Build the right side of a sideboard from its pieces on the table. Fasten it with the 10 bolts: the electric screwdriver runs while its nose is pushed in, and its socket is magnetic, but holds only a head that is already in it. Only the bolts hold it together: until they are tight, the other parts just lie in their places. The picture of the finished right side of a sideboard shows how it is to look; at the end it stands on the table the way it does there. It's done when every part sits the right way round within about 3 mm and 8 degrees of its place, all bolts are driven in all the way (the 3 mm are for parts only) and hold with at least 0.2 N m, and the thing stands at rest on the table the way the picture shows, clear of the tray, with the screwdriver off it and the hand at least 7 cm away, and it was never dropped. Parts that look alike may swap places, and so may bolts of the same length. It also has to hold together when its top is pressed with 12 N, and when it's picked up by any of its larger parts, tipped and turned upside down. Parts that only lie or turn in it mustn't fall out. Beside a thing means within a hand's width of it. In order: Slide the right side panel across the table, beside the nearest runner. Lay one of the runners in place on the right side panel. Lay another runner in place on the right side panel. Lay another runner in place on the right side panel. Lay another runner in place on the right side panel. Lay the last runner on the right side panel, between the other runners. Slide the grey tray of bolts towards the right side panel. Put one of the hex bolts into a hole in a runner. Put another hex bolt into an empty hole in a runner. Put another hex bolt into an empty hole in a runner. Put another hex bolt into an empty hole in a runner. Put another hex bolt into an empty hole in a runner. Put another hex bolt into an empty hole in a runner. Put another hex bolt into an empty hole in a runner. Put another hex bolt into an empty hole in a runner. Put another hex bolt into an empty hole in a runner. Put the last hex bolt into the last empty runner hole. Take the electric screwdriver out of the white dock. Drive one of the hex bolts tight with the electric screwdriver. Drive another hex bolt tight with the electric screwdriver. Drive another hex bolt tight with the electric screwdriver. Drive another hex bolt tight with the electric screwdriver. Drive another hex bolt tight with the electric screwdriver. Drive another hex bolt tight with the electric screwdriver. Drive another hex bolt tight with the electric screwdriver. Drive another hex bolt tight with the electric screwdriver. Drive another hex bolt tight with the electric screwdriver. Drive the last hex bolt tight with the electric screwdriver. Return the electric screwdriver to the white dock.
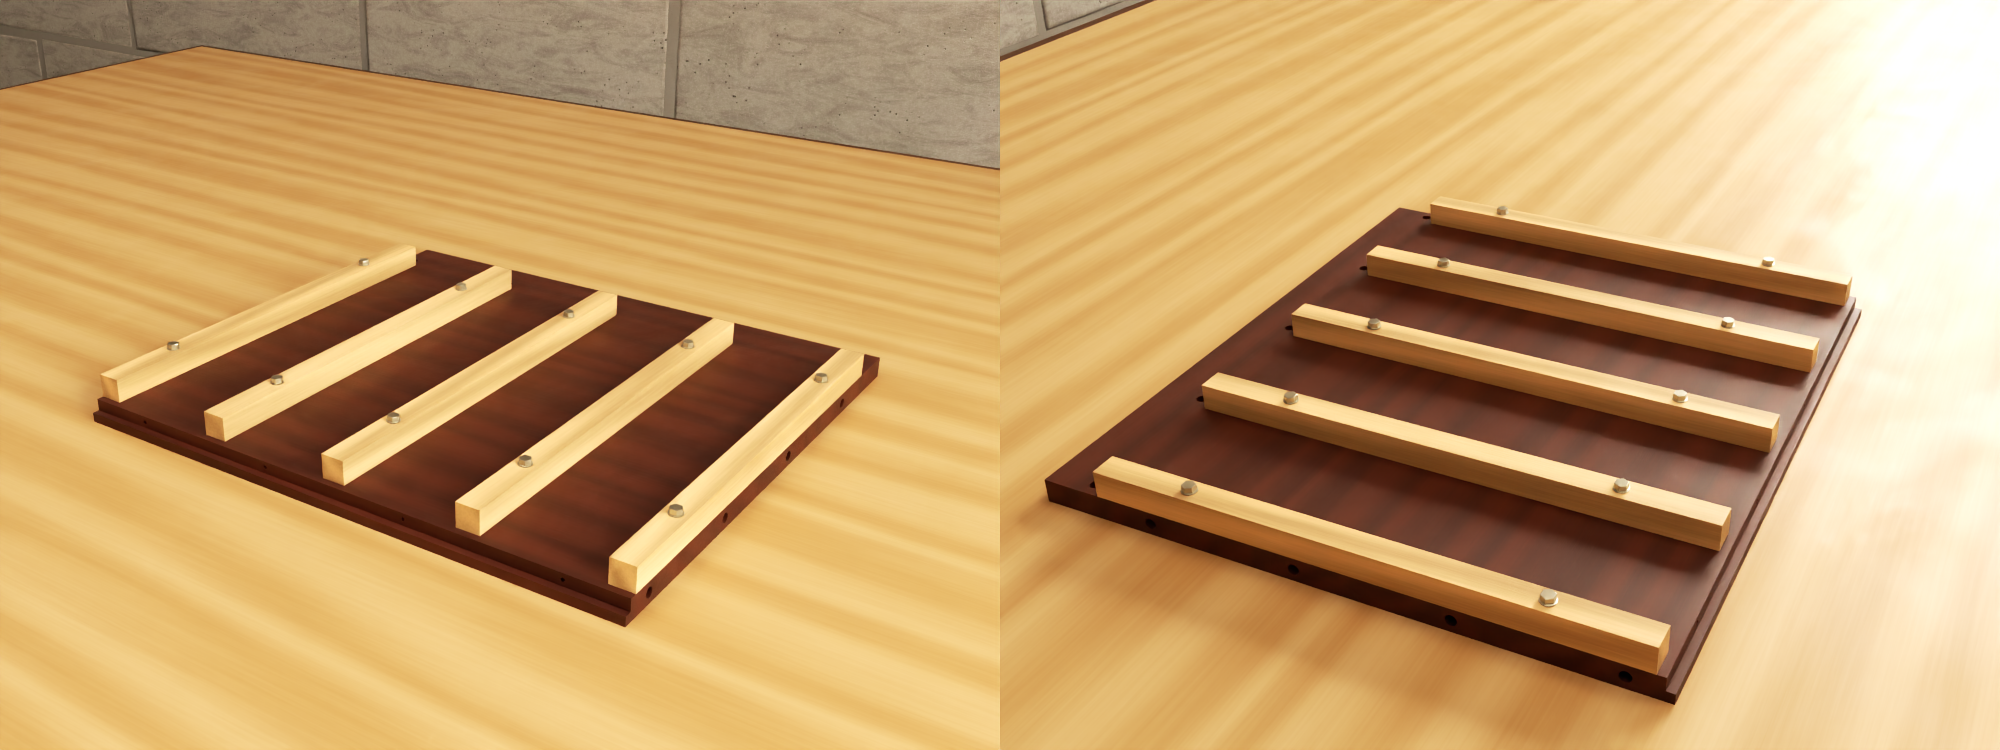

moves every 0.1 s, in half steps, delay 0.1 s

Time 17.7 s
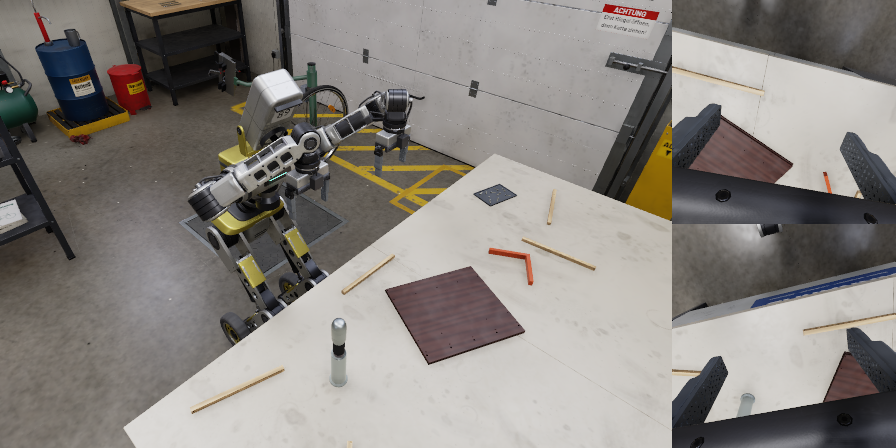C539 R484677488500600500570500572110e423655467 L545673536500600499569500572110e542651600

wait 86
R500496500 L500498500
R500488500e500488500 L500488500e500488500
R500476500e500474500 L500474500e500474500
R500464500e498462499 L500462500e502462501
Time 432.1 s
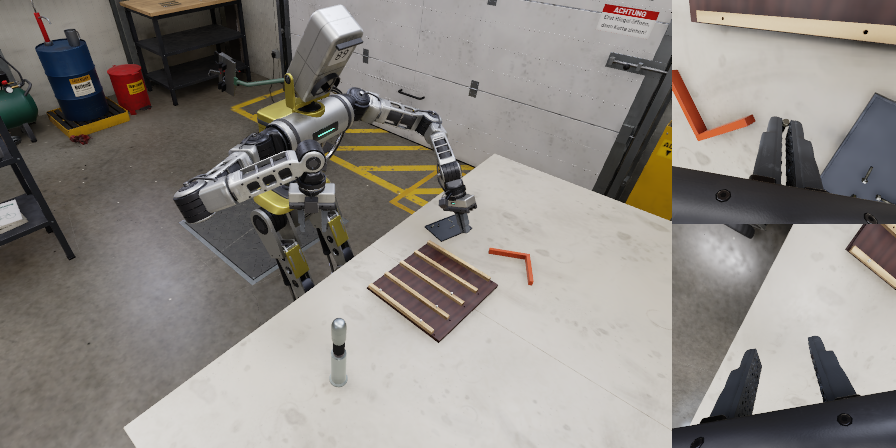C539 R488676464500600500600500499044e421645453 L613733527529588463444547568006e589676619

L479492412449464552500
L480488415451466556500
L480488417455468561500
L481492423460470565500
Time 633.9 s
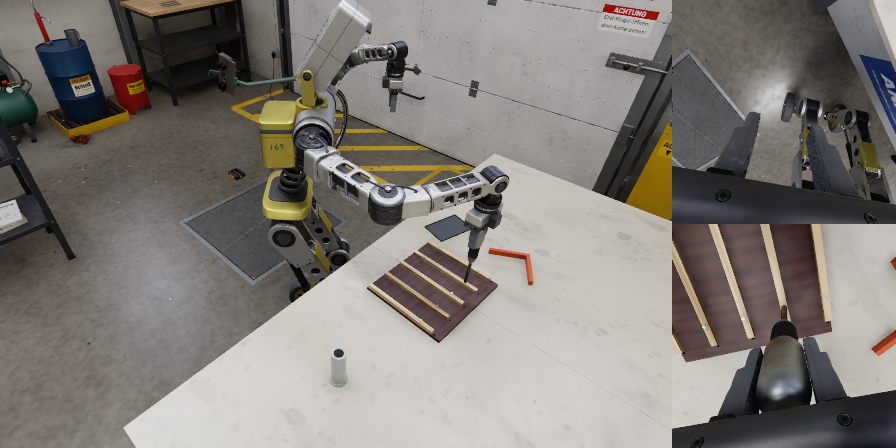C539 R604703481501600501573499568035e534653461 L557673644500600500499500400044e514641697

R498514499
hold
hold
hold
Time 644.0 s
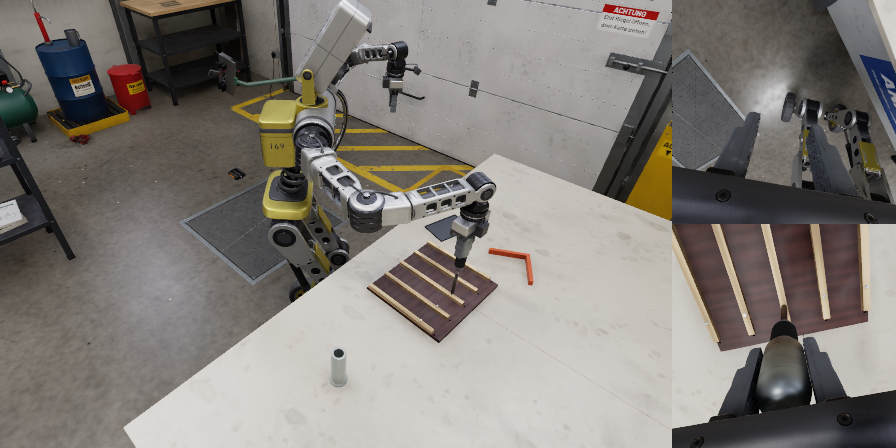C539 R591701468500600500573500569035e521651451 L557673644500600501499501400044e514640697

R498516499
R501514498
R498510499
R498510499
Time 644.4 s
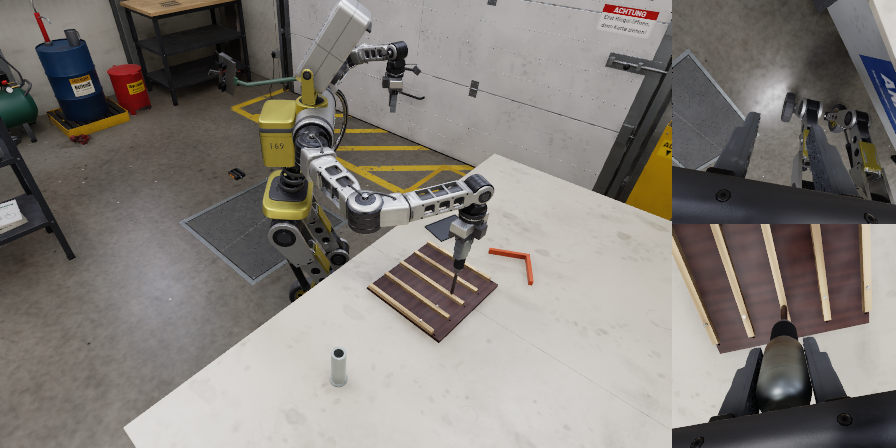C539 R590702468500600500573500569035e520652451 L557673644500600500499500400044e514641697

hold
hold
hold
hold
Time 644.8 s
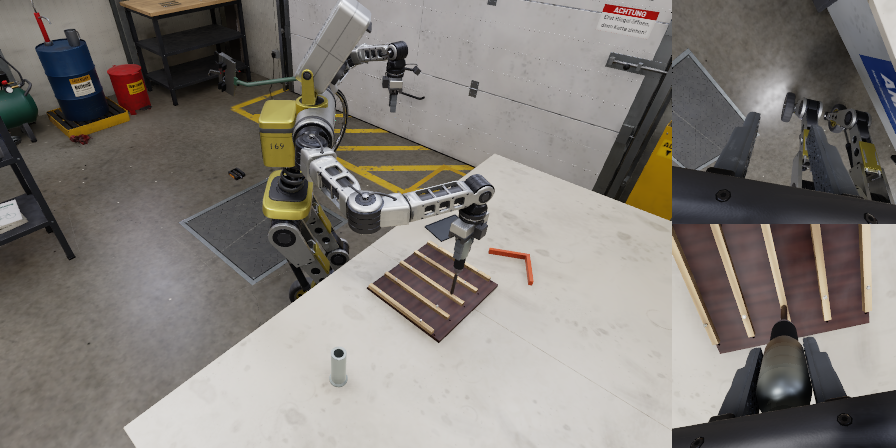C539 R590702468500600500573500569035e520652451 L557673644500600500499500400044e514640697

hold
hold
R498510499
R497512501
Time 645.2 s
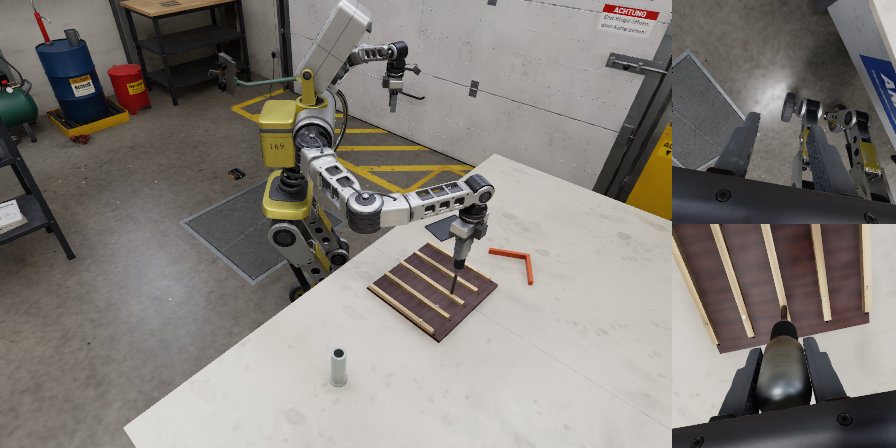C539 R590702468500600500573500569035e520652451 L557673644500600500499500400044e514640697

R497514501
hold
hold
hold
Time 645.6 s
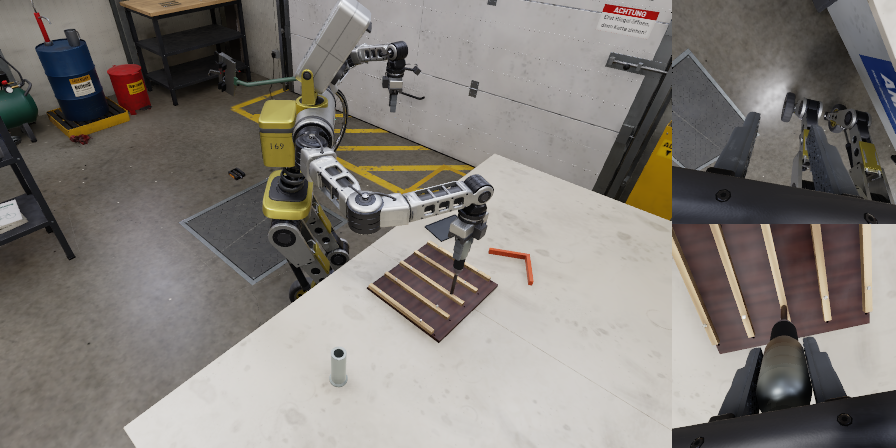C539 R590702468500600500573500569035e520652451 L557673644500600500499500400044e514640697

hold
hold
R498512499
hold
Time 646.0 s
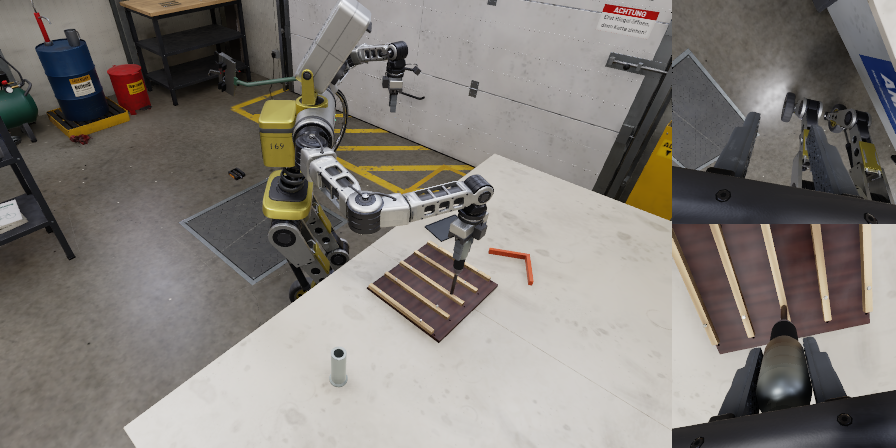C539 R590702468500600500573500569035e520652451 L557673644500600500499500400044e514640697

hold
R498512499
hold
R498512499
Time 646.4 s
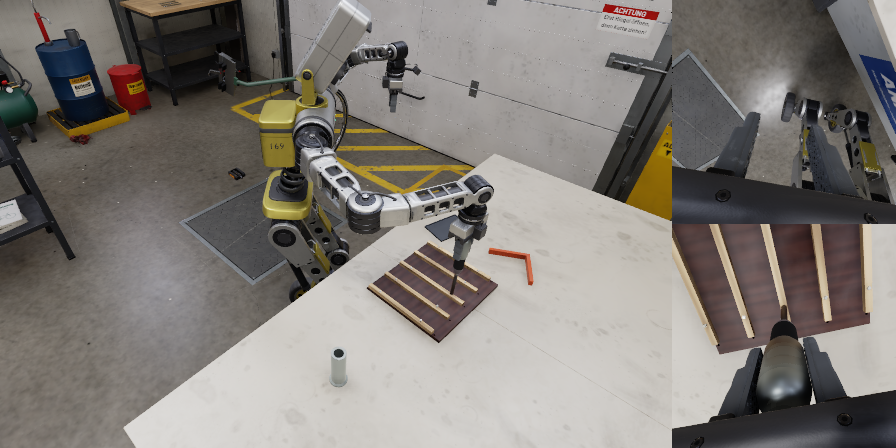C539 R590702468500600500573500569035e520652451 L557673644500600500499500400044e514640697

hold
R498512499
hold
hold
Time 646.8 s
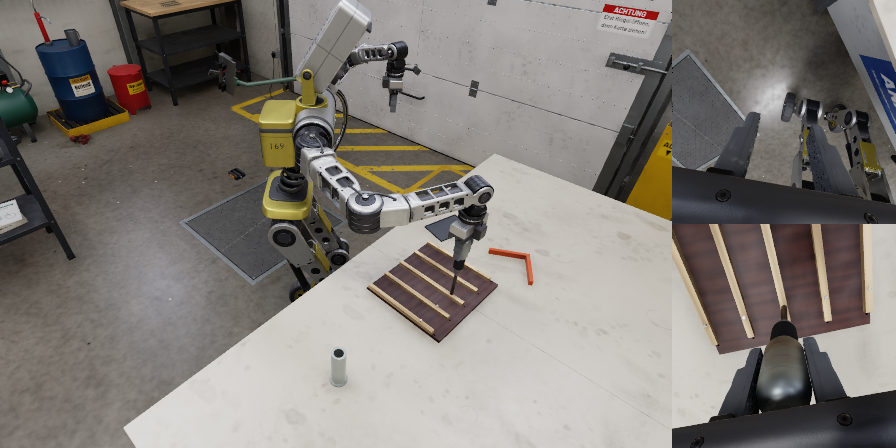C539 R590703468500600500573500569035e520652451 L557673644500600500499500400044e514640697

R497512501
hold
hold
R497512498
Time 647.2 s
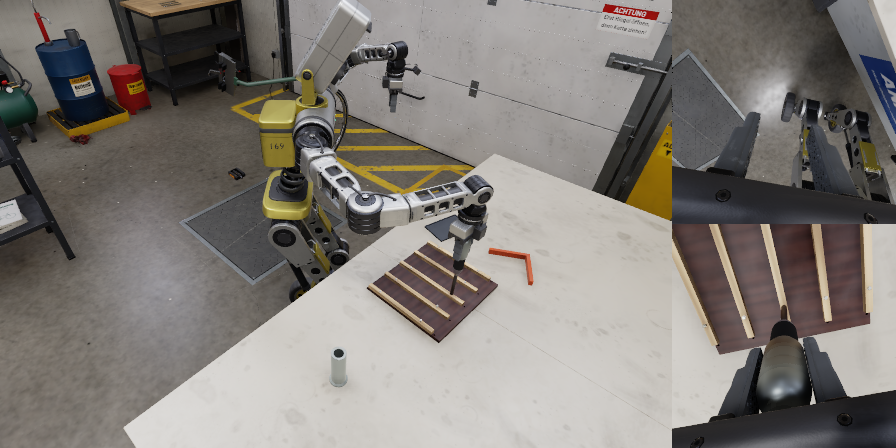C539 R590703468501600500573500569035e520652451 L557673644500600500499500400044e514640697

hold
hold
R497512501
hold
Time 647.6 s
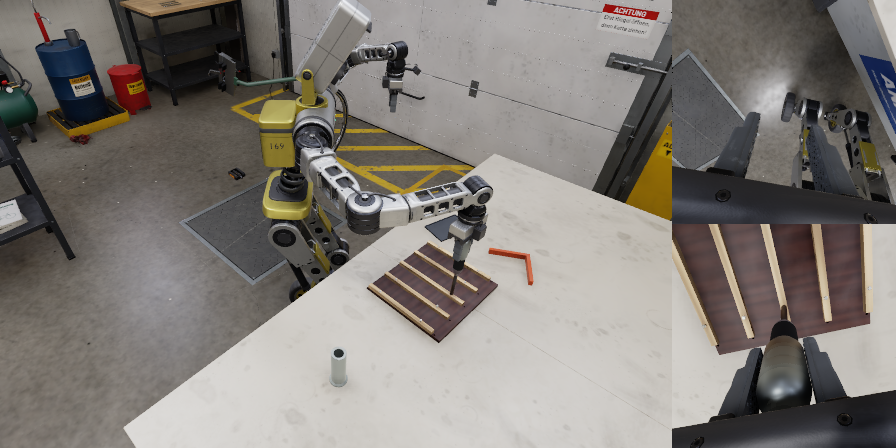C539 R590703468501600500573499569035e520652451 L557673644500600500499500400044e514640697

R498512499
hold
hold
R498512499
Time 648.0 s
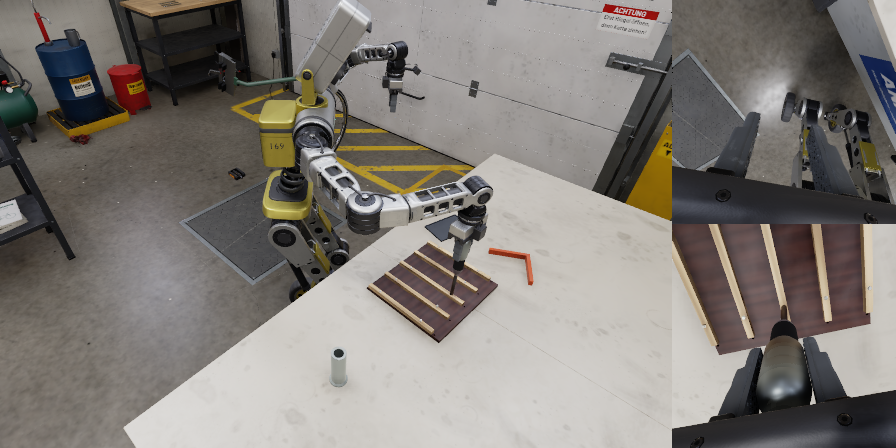C539 R590703468501600500573499569035e520652451 L557673644500600500499500400044e514640697

hold
R498512499
hold
R498514499
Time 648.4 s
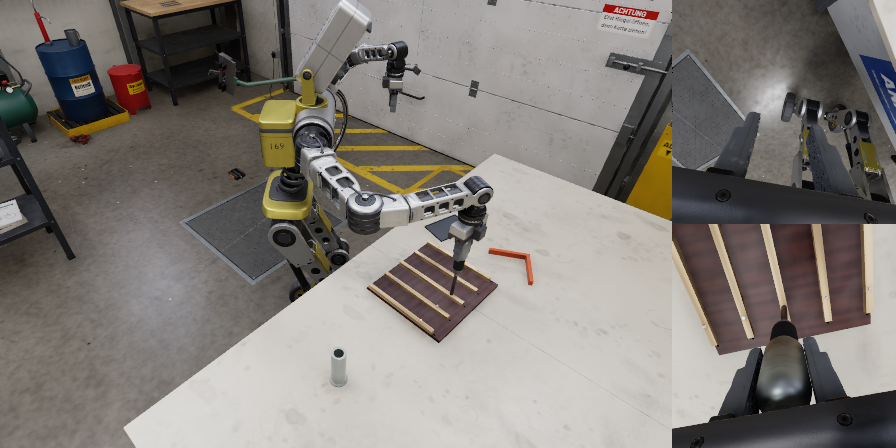C539 R590703468500600500573500569035e520652451 L557673644500600500499500400044e514640697

hold
hold
hold
hold
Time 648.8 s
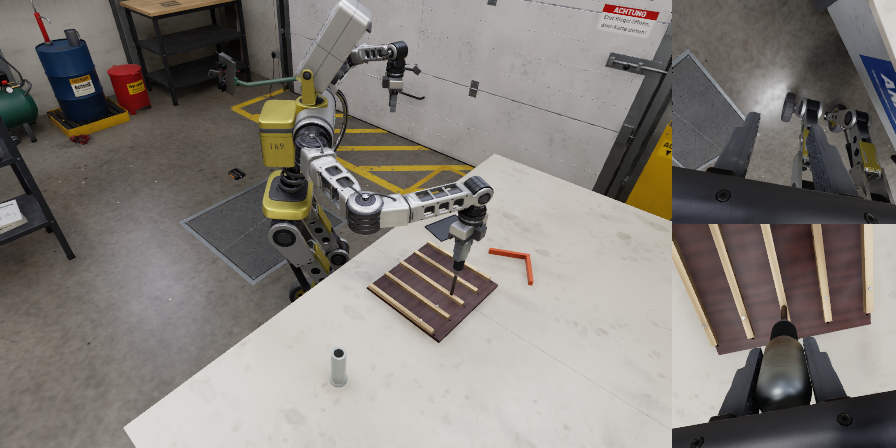C539 R590703468500600500573500569035e520652451 L557673644500600500499500400044e514640697

hold
hold
hold
hold
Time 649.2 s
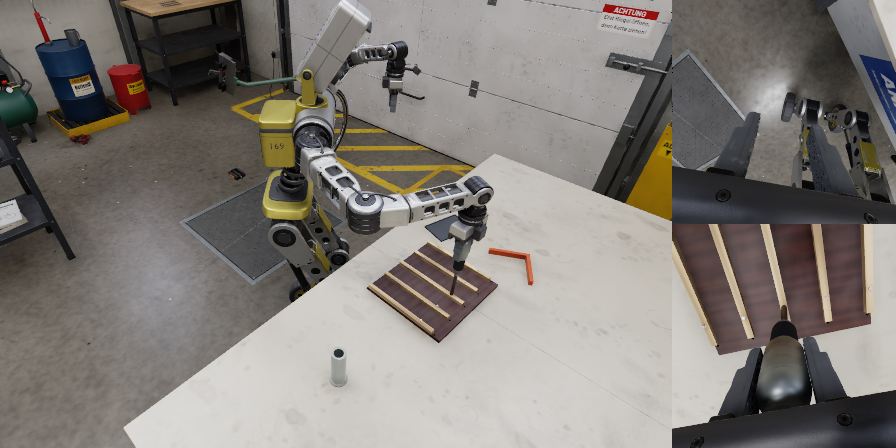C539 R590703468500600500573500569035e520652451 L557673644500600500499500400044e514640697

hold
hold
hold
hold
hold
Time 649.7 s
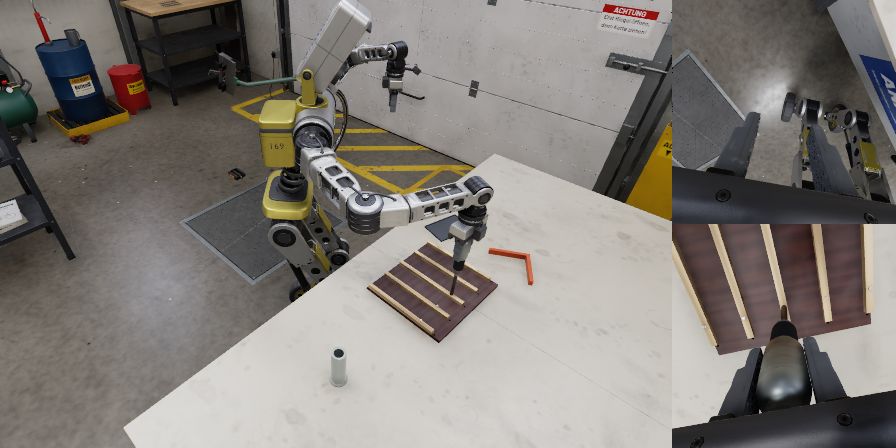C539 R590703468500600500573500569035e520652451 L557673644500600500499500400044e514640697

hold
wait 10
R498506499
R500498500
R502494501499496502500
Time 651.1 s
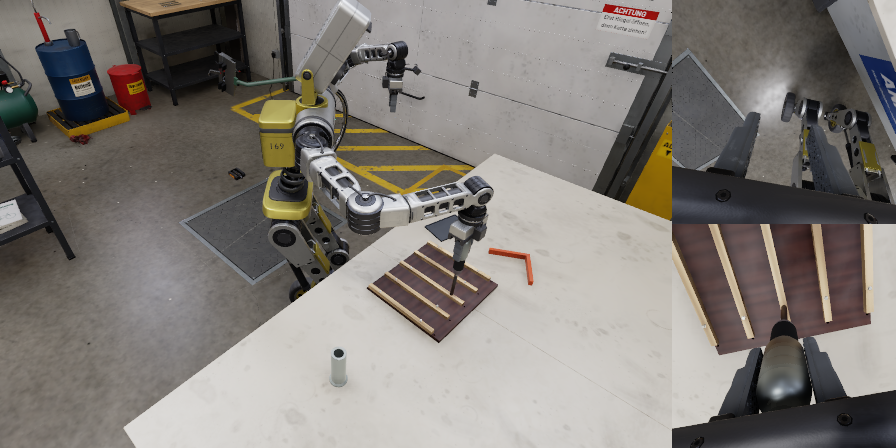C539 R590703468500600500573500569035e520652451 L557673644500600500499500400044e514640697

R502496501499490502500
R500490500
R500482500500496500500
R499468502
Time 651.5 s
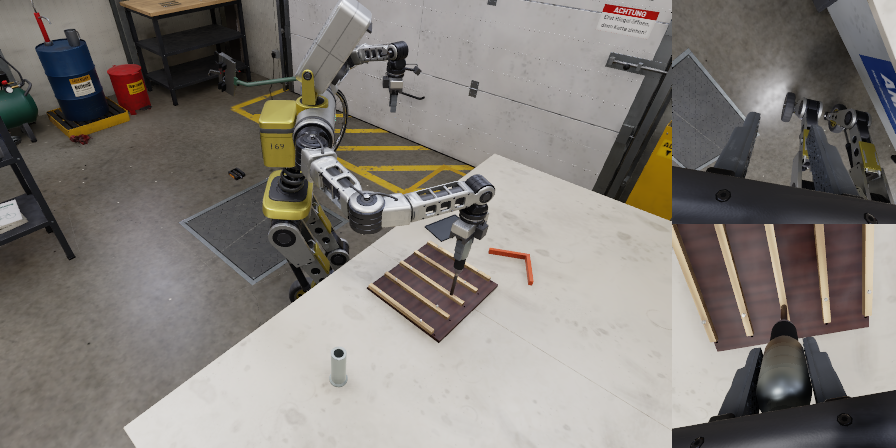C539 R591702468500600500570500572035e521652451 L558673644500600501499501400044e514641697

R503464507
R519472529500494500500
R536482555500486500500
R546488571500482500500
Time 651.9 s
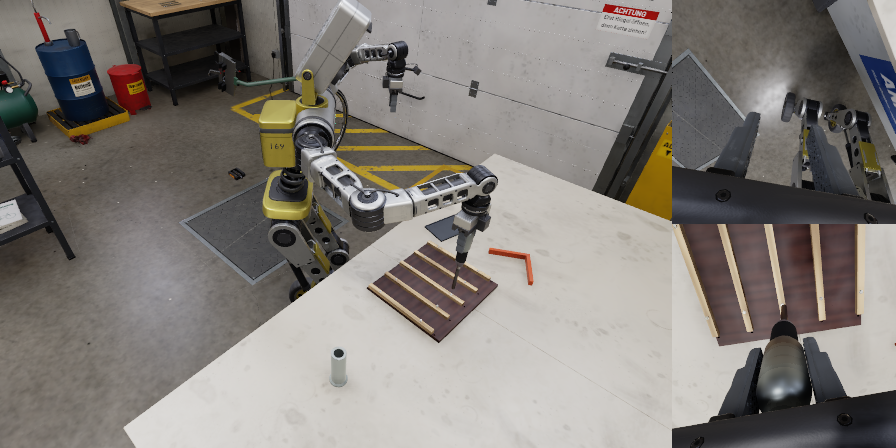C539 R593695473499600500567500575035e526650455 L557673643500600501499501400044e514640697

R550490576500480500500
R552492577500480500500
R551490579500480500500
R551490579501480498500
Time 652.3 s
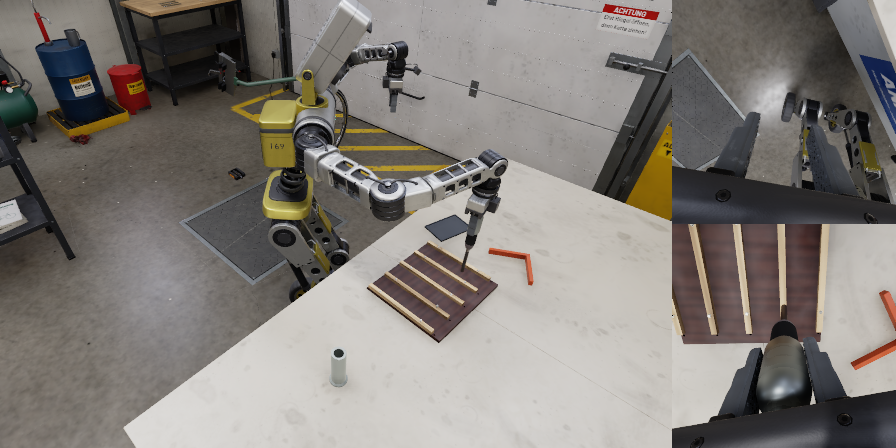C539 R604694489499600500555501584035e540649466 L557673644500600501499501400044e514640697

R551490579501480498500
R551490579500480500500
R551490579500480500500
R549492575499482497500
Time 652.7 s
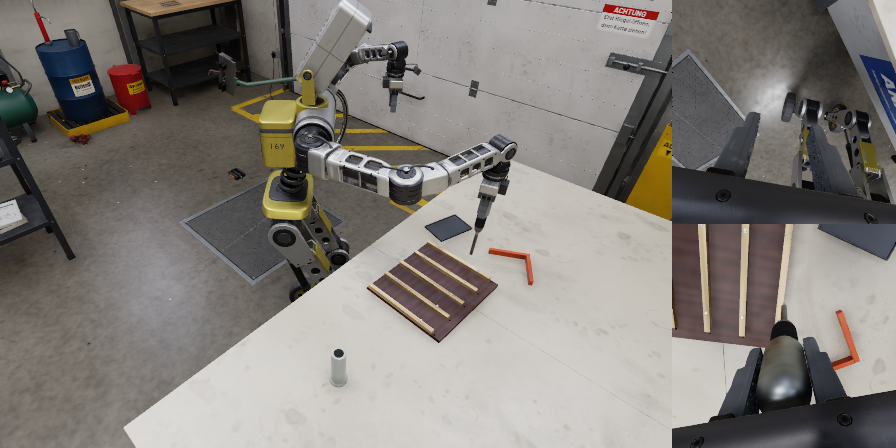C539 R615692507498600500541501591035e551647482 L557673644500600501499501400044e514640697

R543494569499482497500
R534494554500486500500
R525494535500492500500
R512496518
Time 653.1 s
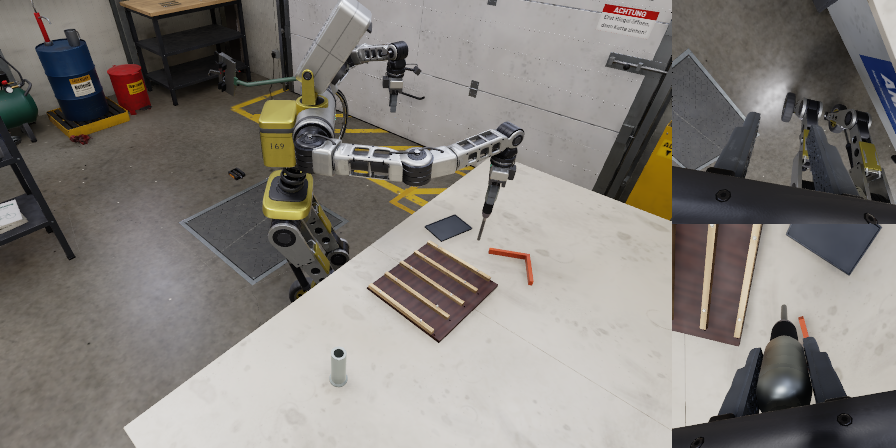C539 R623691520499600500531500595035e556646495 L557673644500600501499501400044e514640697

hold
hold
hold
hold
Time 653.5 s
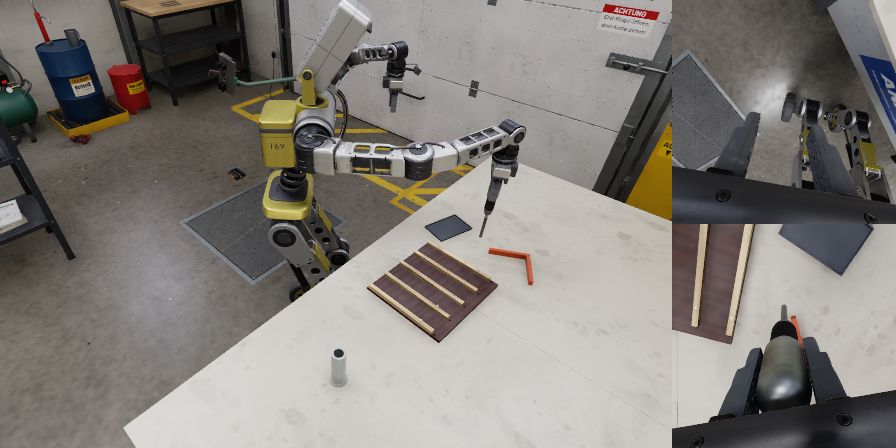C539 R625691522499600500530500596035e557645499 L557673644500600501499501400044e514640697

R500498500500498500500
B500500498
R496498492500502500500 L503500495500502500500 B500500489
R489498473500506500500 L513500484500506500500 B500500475
R481498452500510500500 L522500471500508500500 B500500461
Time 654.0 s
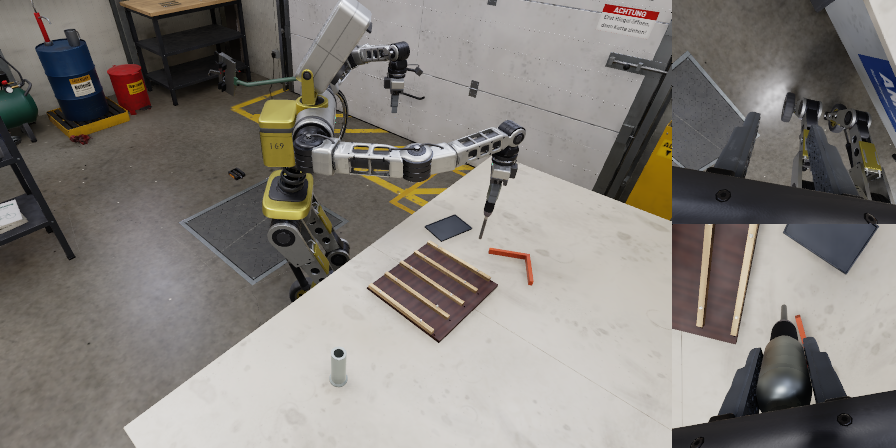C539 R623690518499600500532501595035e556645497 L560673641500600500496500400044e516640696

R476498441502510501500 L523500465500510500500 B500500449
R471498445502510501500 L520500466500510500500 B500500440
R470498454500510500500 L517498468500510500500 B500500433
R475498465500508500500 L512498472500508500500 B500500429
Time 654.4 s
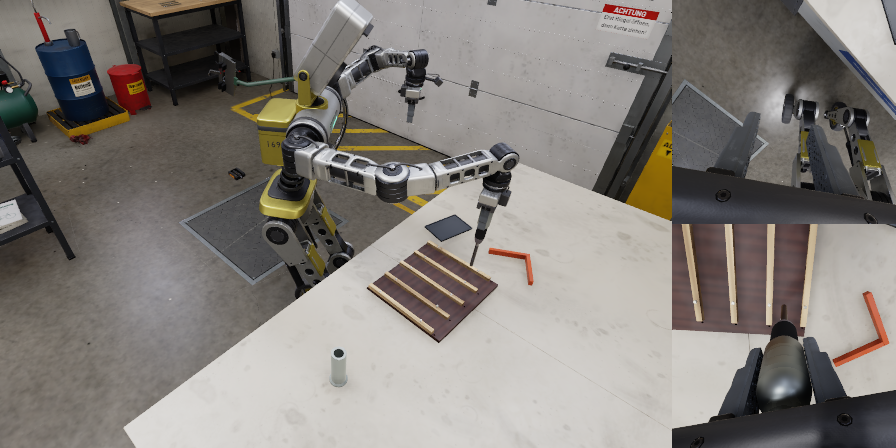C539 R605691483499600500554500584035e538646475 L574673618500600500472500404044e541639683

R482498476500506500500 L506500480501506498500 B500500428
R489498491 L502500489 B500500430
R499498502 L499500502498500499500 B500500436
R511498512500496500500 L498500513498496499500 B500500445
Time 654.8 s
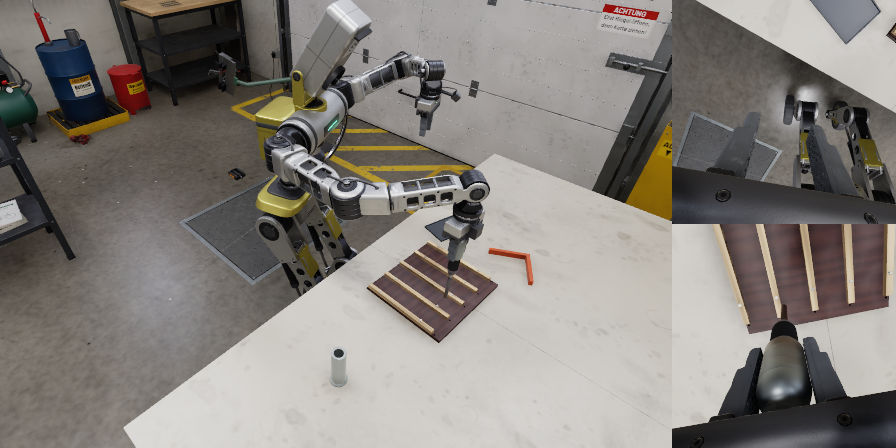C539 R579691453500600500573500568035e511647459 L582673592500600501449501414044e566638662

R526496522500494500500 L496500524500494500500 B500500455
R536496529500492500500 L496500531500492500500 B500500468
R543498536500490500500 L496500538500490500500 B500500482
R550498540498488499500 L496500546500488500500
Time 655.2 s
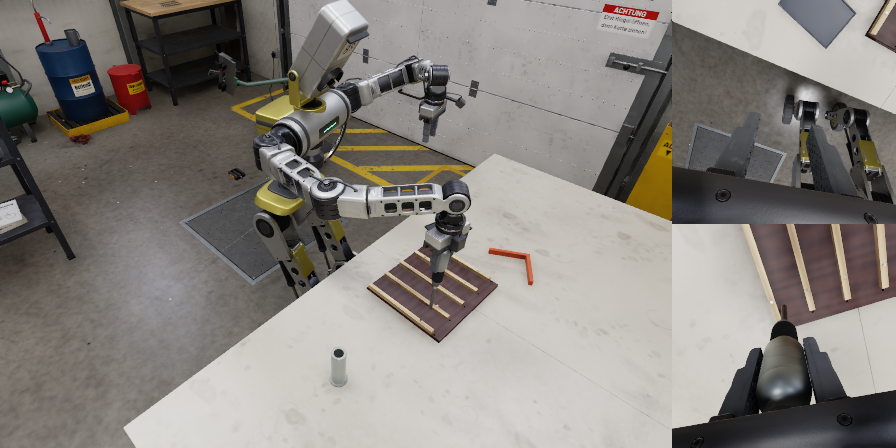C539 R569691445500600501578500562035e499646458 L583673584500600501443501418044e576639652

R547496538497490501500 L496500543500490500500
R535496528499492502500 L496500531500492500500
R517498514 L497500515
R507498504 L498500506
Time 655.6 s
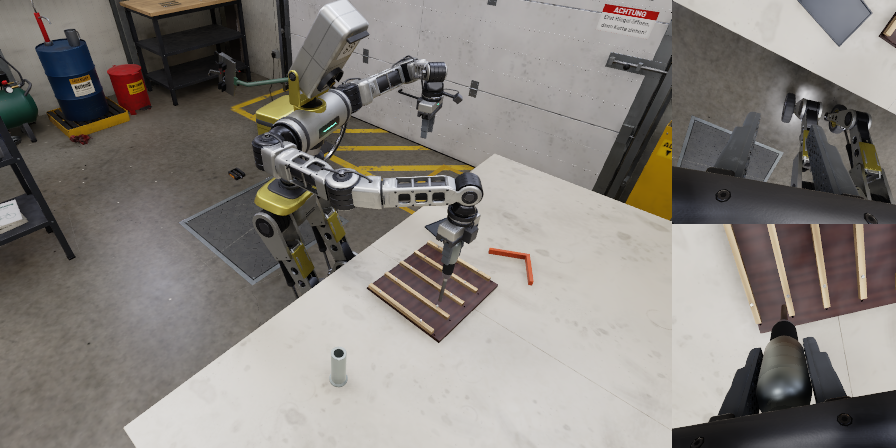C539 R578690452499600500574501568035e508645466 L582673591501600501449501414044e572641658

R502498501
hold
hold
hold
hold
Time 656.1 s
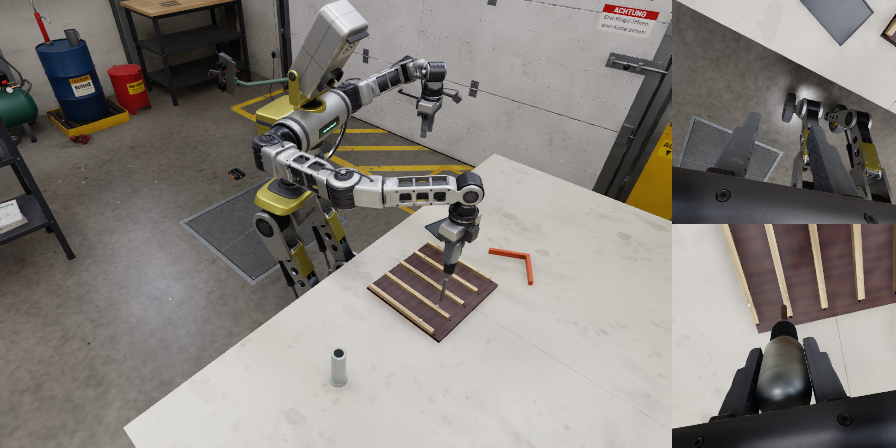C539 R578691453499600500574500568035e509645467 L582673591500600501448501414044e572641659

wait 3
R500502500
R502514504
R504526505
R504530505
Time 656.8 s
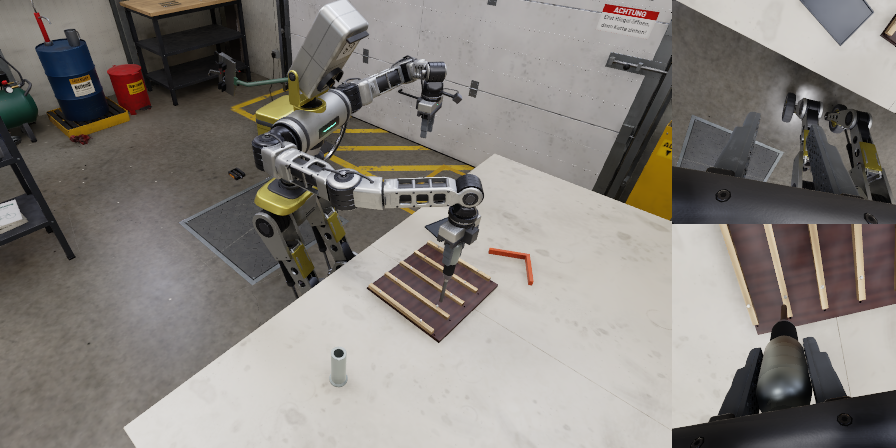C539 R578693453499600500574500568035e509646467 L582673591500600501448501414044e572641659

R505526503
R503514502
hold
hold
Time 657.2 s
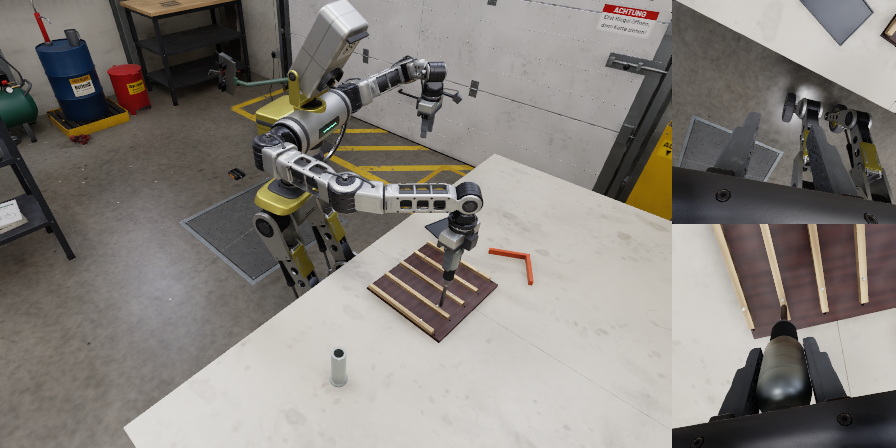C539 R579698454499600500574501568035e509649467 L582673591500600501448501414044e572641659

hold
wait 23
R497500505
R494504508
R493504510
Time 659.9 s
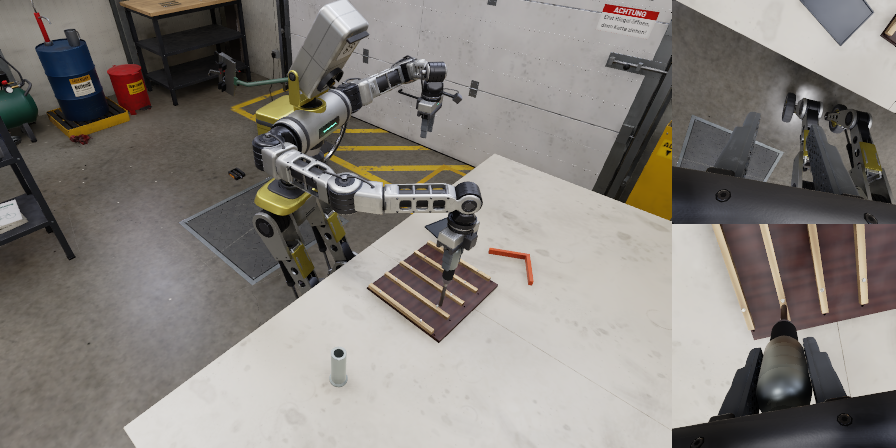C539 R579698454499600500574501568035e509649467 L582673591500600501448501414044e572641659

R493502507
R495500504
hold
hold
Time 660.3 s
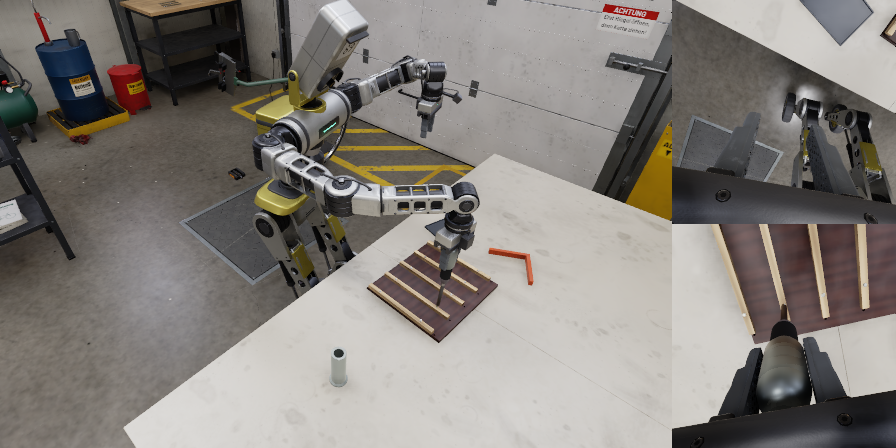C539 R578699455499600500574500568035e507650465 L582673591500600501448501414044e572641659

R499498502
hold
hold
hold
hold
hold
hold
R500498500
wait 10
R498498499
hold
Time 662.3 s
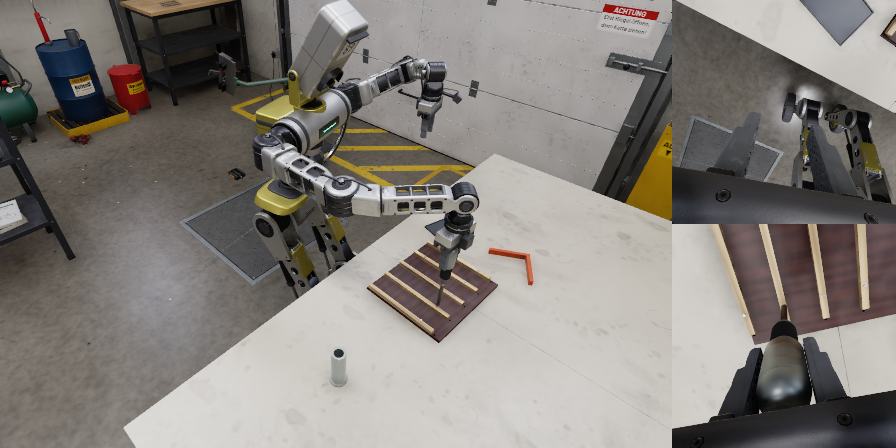C539 R578699456499600500574500568035e507650465 L582673591500600501448501414044e572641659

hold
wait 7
R500500500
R500504500
R497510501
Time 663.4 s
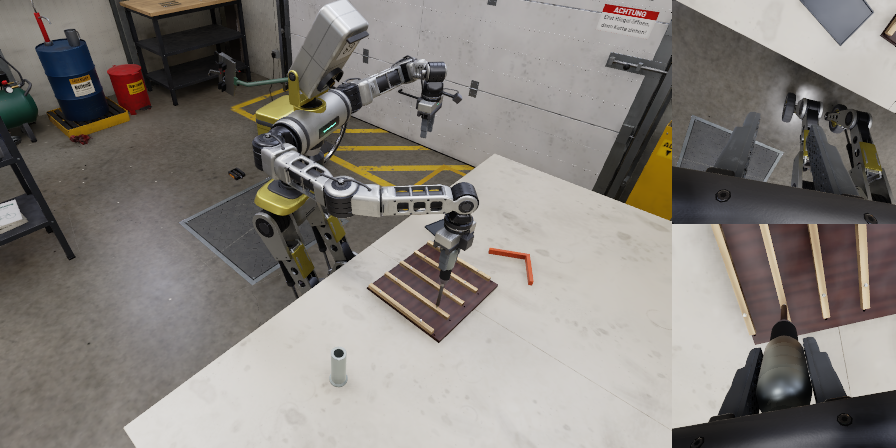C539 R578700455499600500574500568035e507650465 L582673591500600501448501414044e572641659

R494524501
R493538500
R496526499
R500516500
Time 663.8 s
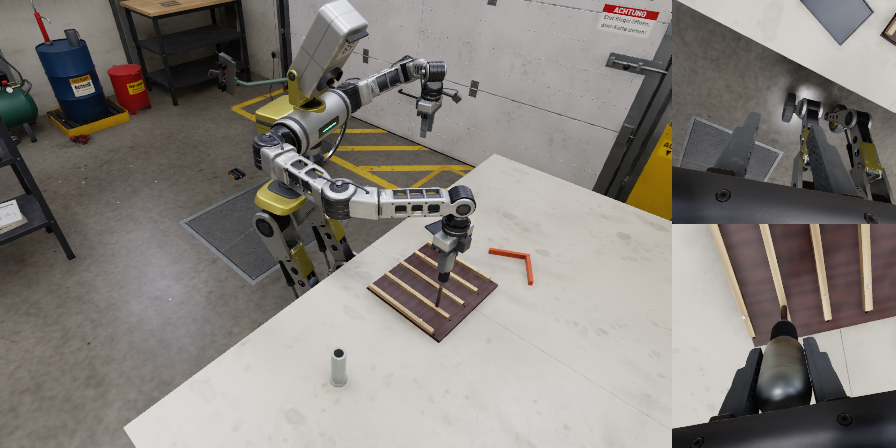C539 R577702456500600500574500568035e506651464 L582673592501600501448501414044e572641659

R501514498
R500512500
hold
hold
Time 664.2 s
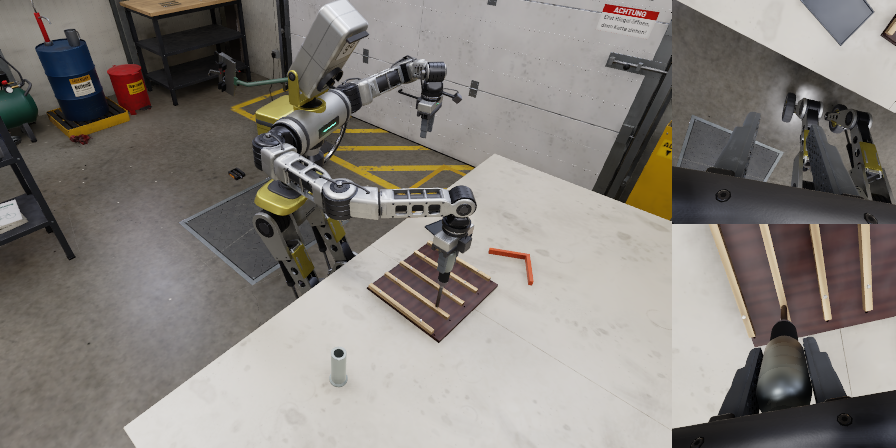C539 R577702455500600500574500568035e506651464 L582673592500600501448501414044e572641659

hold
hold
hold
hold
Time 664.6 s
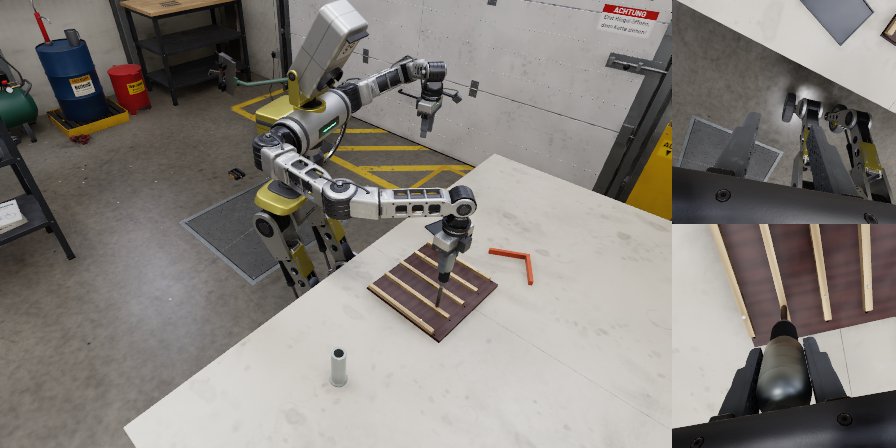C539 R577702456500600500574500568035e506651464 L582673592501600501448501414044e572641659

hold
R498514499
hold
hold
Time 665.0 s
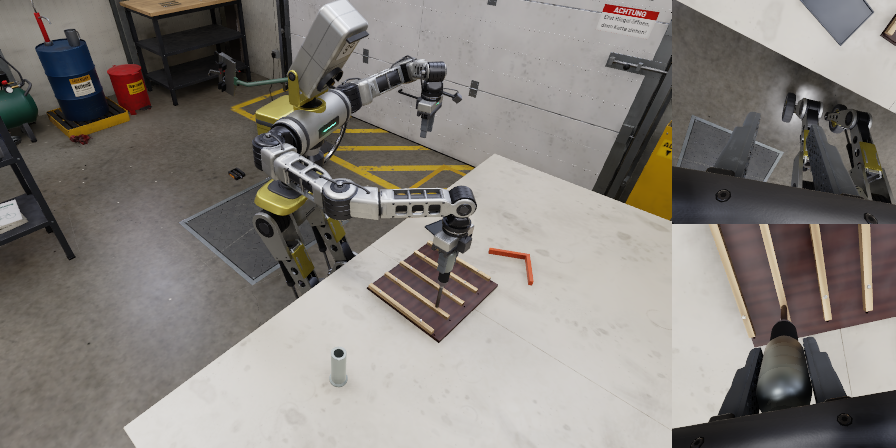C539 R577702456500600500574500568035e506651464 L582673592501600501448501414044e572641659

hold
R498512499
hold
hold
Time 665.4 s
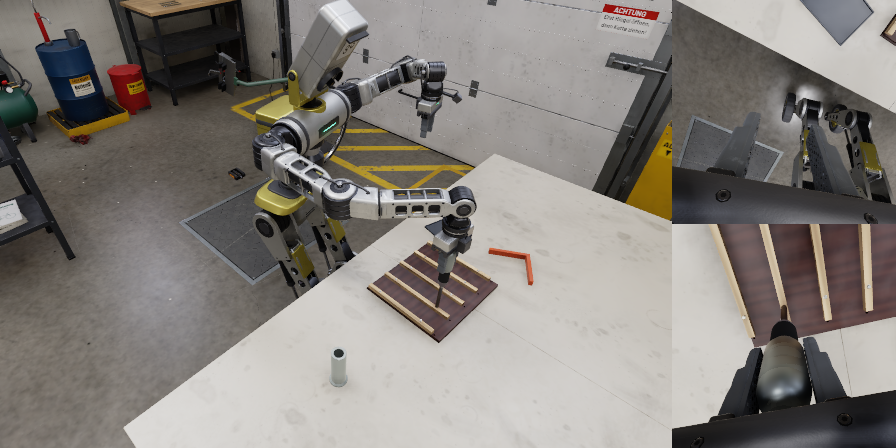C539 R577702455500600500574500568035e506651464 L582673592501600501448501414044e572641659

R498512499
hold
R498512499
hold
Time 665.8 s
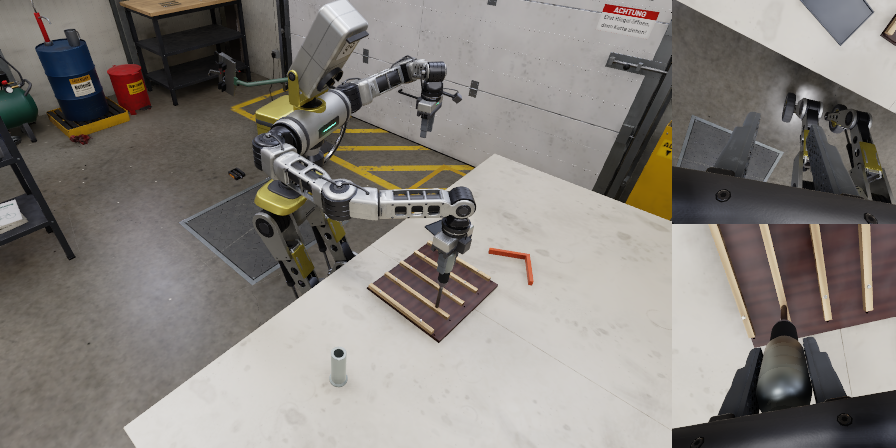C539 R577702455500600501574500568035e505652464 L582673592501600501448501414044e572641659

hold
R500514500
hold
hold
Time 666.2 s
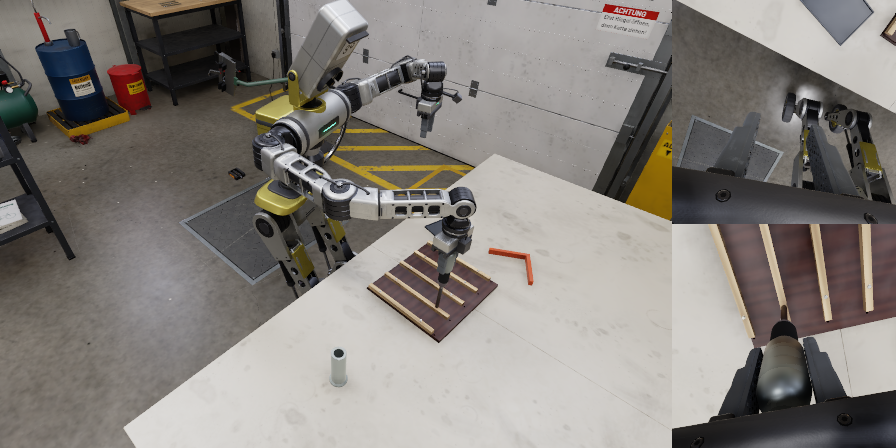C539 R577703455500600500574500568035e506652464 L582673592501600501448501414044e572641659

hold
hold
hold
R498514499
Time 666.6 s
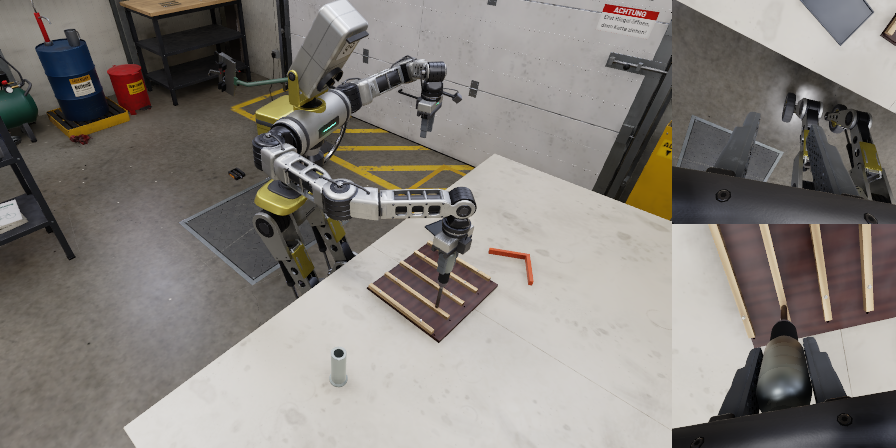C539 R577703455500600500574500568035e506652464 L582673592501600501448501414044e572641659

hold
hold
hold
hold
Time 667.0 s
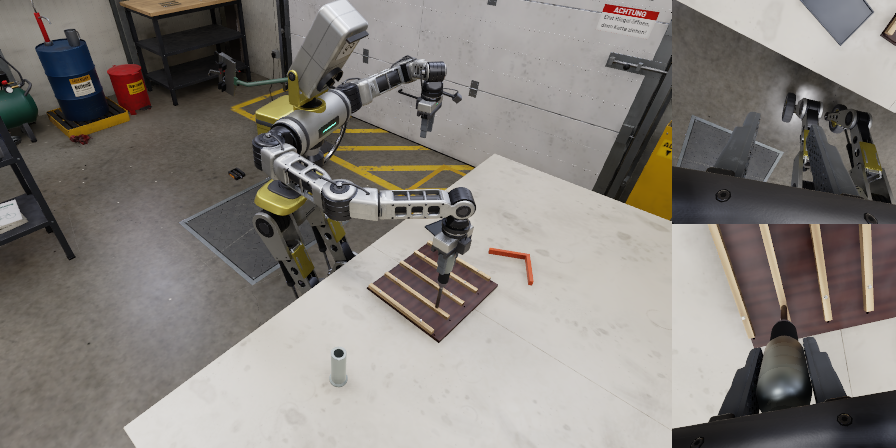C539 R577703455500600500574500568035e506652464 L582673592501600501448501414044e572641659

R500512500
R500514500
hold
hold
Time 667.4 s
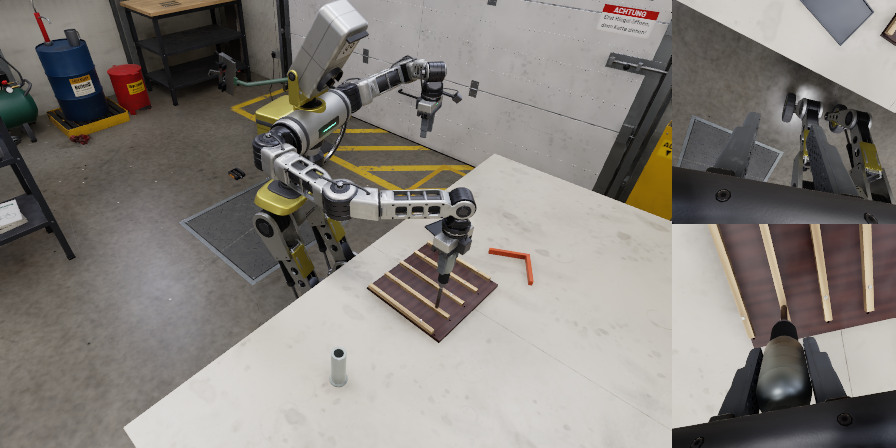C539 R577703455500600500574500568035e506652464 L582673592501600501448501414044e572641659

hold
hold
hold
R497514501
